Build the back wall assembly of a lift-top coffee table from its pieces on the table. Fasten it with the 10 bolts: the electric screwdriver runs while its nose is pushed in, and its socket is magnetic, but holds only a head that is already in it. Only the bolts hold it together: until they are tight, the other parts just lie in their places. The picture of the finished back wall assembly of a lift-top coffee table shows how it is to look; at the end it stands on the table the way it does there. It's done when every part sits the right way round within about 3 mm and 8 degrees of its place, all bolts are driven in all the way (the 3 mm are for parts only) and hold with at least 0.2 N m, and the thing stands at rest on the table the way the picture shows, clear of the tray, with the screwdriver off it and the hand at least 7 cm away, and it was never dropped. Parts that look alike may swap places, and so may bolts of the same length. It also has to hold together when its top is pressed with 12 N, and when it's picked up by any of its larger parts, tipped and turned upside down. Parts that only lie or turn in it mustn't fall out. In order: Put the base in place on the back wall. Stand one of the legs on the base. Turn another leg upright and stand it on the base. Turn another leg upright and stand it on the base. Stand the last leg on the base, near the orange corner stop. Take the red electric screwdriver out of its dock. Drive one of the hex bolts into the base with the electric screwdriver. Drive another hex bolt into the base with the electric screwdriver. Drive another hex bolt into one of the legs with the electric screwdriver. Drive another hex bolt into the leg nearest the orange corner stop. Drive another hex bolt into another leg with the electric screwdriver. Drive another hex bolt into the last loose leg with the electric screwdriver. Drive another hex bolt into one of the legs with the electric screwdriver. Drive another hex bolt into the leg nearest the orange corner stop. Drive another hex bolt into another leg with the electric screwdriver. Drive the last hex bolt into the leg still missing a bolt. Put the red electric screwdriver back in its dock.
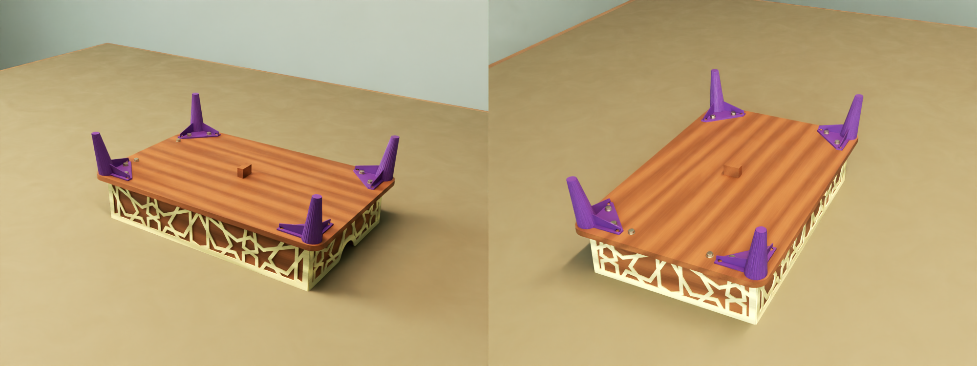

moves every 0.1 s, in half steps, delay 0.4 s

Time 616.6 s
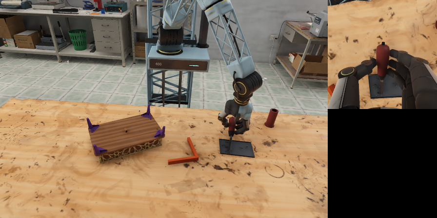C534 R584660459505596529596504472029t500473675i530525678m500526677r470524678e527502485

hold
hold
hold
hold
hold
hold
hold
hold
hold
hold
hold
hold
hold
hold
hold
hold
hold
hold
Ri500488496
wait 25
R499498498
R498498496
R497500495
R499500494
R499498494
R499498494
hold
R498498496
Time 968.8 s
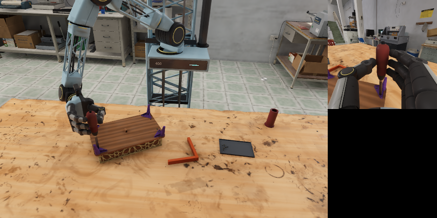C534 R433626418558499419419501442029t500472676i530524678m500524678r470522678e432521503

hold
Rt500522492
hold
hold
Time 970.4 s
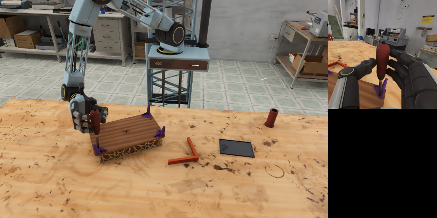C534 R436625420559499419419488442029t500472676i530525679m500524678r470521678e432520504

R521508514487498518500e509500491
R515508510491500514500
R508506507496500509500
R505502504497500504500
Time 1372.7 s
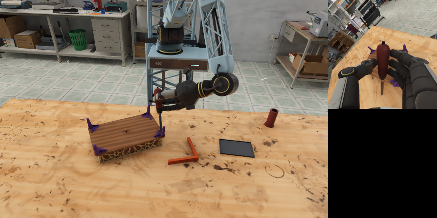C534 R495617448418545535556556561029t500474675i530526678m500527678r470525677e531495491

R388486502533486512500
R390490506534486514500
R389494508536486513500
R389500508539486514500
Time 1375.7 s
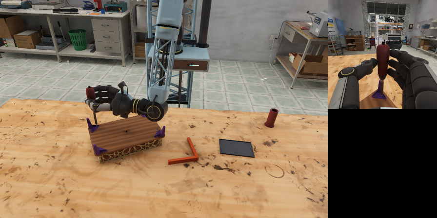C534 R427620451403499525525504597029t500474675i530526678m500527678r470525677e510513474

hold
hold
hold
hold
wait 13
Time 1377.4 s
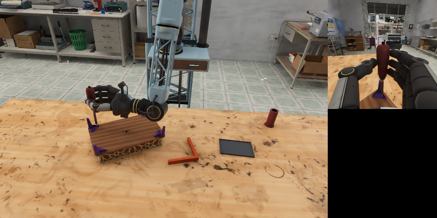C534 R427620451403499525525504597029t500474675i530526678m500527678r470525677e510513474

hold
hold
hold
hold
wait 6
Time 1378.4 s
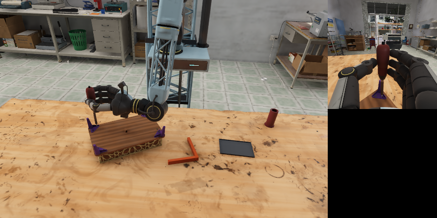C534 R427620451403499525525504597029t500474675i530526678m500527678r470525677e510513474

hold
hold
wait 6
Rr500489496
hold
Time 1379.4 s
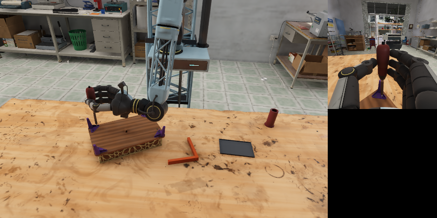C534 R427620451403499525525504597029t500474675i530526678m500527678r470525677e510513474

hold
Rr500490497
hold
hold
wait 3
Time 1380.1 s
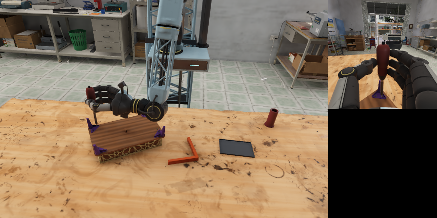C534 R427620451403499525525504597029t500474675i530526678m500527678r470525677e510513474

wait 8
R501502502
hold
R499504503
R499504503
R497506504
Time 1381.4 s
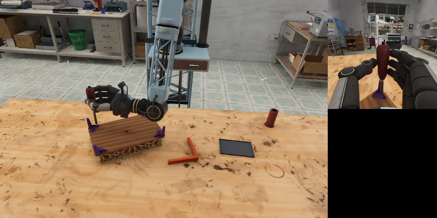C534 R427620451403499525525504597029t500474675i530526678m500527678r470525677e510513474

R499504503
R498504501
R498504501
R496504502
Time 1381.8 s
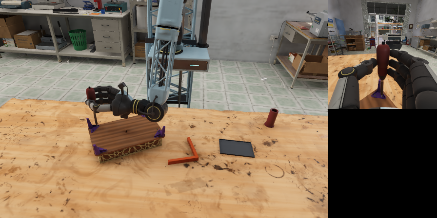C534 R427621451403499525525504597029t500474675i530526678m500527678r470525677e510514474

R496502502
R498504501
R498506501
R500500500
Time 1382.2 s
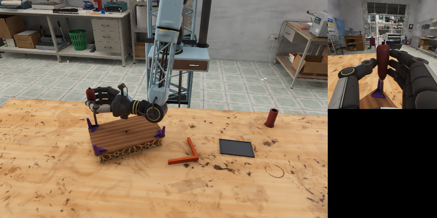C534 R427622452403499525525504597029t500474675i530526678m500527678r470525677e509515473

R498498501
hold
hold
hold
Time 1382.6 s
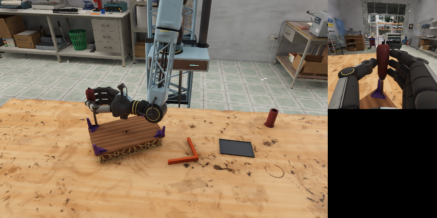C534 R426622452403499525525505597029t500474675i530526678m500527678r470524677e509515473

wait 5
R500500500
R502500499
hold
R502502499
R500504500
R500504500
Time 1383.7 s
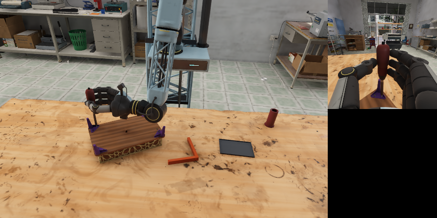C534 R426622452403499525525504597029t500474675i530526678m500527678r470525677e509515473

R500502500
R500502500
R500504500
R500504500
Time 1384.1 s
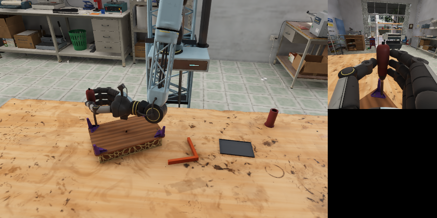C534 R427623452403499525525504597029t500474675i530526678m500527678r470525677e509515473

R500504500
R500504500
R500506500
R500498500
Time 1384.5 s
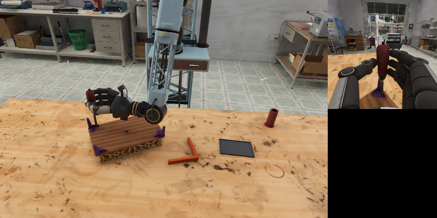C534 R427624452403499525525504597029t500474675i530526678m500527678r470525677e509516472

hold
hold
hold
hold
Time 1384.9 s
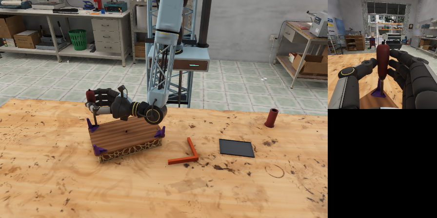C534 R427624452403499525525505597029t500474675i530526678m500527678r470525677e509517472

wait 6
R500500500
hold
R500502500
R500504500
hold
R500506500
R500506500
R500506500
R502506499
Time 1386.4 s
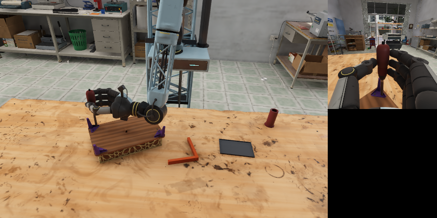C534 R427624451403499525525504597029t500474675i530526678m500527678r470525677e509516472

hold
hold
R499504503
hold
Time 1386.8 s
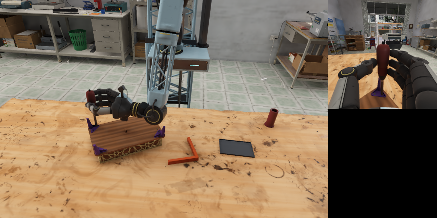C534 R427624451403499525525505597029t500474675i530526678m500527678r470525677e509517472

hold
hold
R497504499
hold
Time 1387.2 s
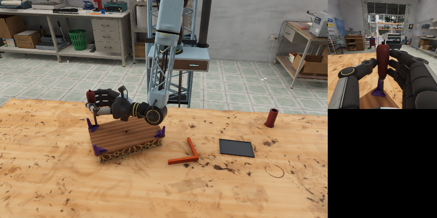C534 R427624452403499525525504597029t500474675i530526678m500527678r470525677e510517472

R499506498
hold
hold
hold
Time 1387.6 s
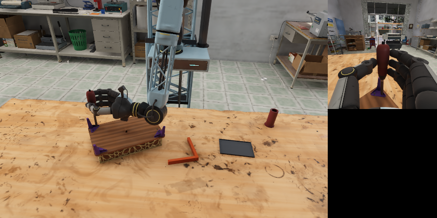C534 R427625452403499525525505597029t500474675i530526678m500527678r470525677e509517472

hold
R500506500
hold
hold
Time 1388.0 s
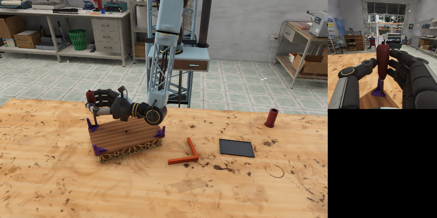C534 R427625451403499525525504597029t500474675i530526678m500527678r470525677e509517472

hold
hold
R500506500
hold
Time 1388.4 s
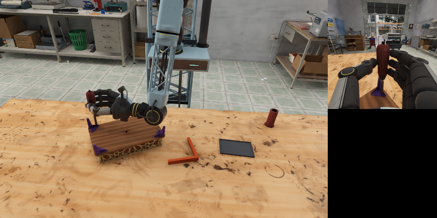C534 R427625452403499525525504597029t500474675i530526678m500527678r470525677e509517471

hold
hold
hold
hold
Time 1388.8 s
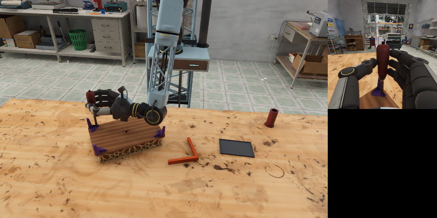C534 R427625452403499525525504597029t500474675i530526678m500527678r470525677e509518471

hold
hold
R500506500
hold
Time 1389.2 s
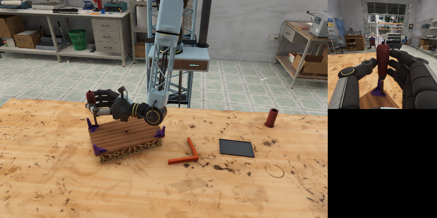C534 R427625452403499525525504597029t500474675i530526678m500527678r470525677e509518471

hold
hold
hold
hold
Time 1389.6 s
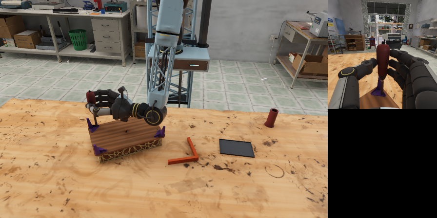C534 R427625452403499525525504597029t500474675i530526678m500527678r470525677e509518471

hold
R500506500
hold
hold
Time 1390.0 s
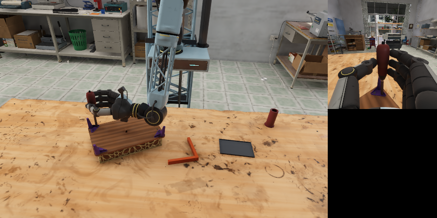C534 R427626452403499525525504597029t500474675i530526678m500527678r470525677e509518471

hold
Rt500516495i500488496m500487496
hold
Rt500517494m500488496
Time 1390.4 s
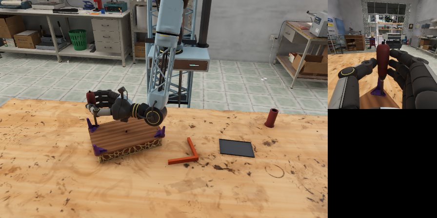C534 R427626452403499525525504597029t500474675i530526678m500527678r470525677e509518471

R500506500i500490497
Rm500489497
hold
hold
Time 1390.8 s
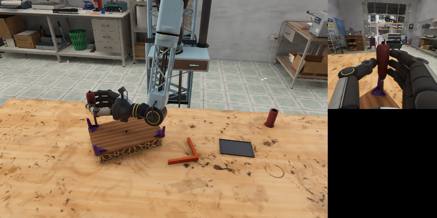C534 R427626452403499525525505597029t500474675i530526678m500526678r470525677e509518471

hold
hold
hold
hold
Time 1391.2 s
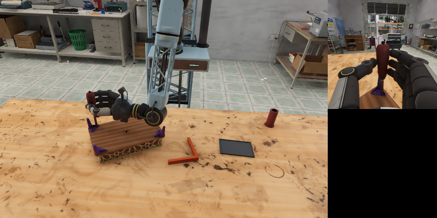C534 R427626452403499525525505597029t500474675i530525678m500526678r470525677e509518471

hold
hold
R500500500
R499496498502500499500
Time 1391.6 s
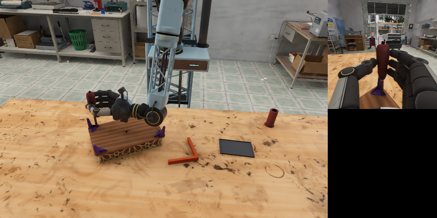C534 R427626452403499525525505597029t500474675i530525678m500526678r470525677e509518471

R499496494508500498500
R495500487514500497500
R493502479522500495500
R493502474526500493500r500491497
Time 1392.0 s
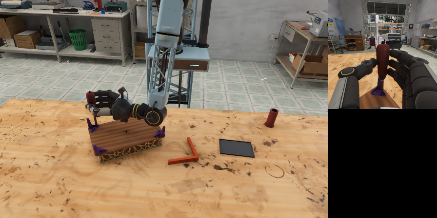C534 R427626452403499525525505597029t500474675i530525678m500526678r470525677e509518471

R491504471528500492500
R490506469529500491500
R490508469529500491500
R493508470528500492500
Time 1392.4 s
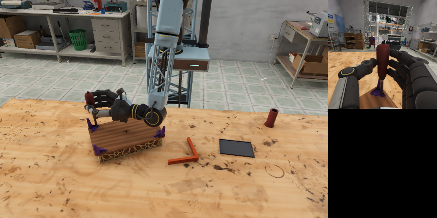C534 R426625449403498525525495597029t500474675i530526678m500526678r470524677e509519471

R494508476522500495500
R495506482518500495500
R496504488
R497502495504498500500
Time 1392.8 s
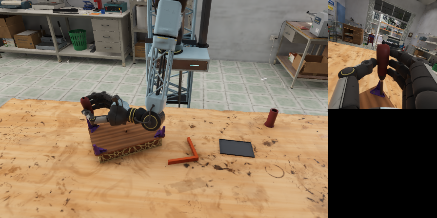C534 R424626443403499525525475594029t500474675i530526678m500526678r470524677e508521469

R498498496
R500492496502500499500e492496502
R499486494
R496480493500500500500
